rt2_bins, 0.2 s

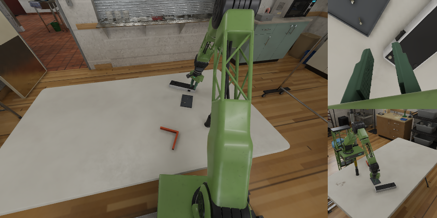R 882 -25 76, -2 8 -100, 80 59 4, 30. Base. Head 2 48. Camera 19 198 747, 67 2 -74, 3 -100 0

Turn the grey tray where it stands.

0 120 137 132 124 124 173 100 128 128 128 128 128
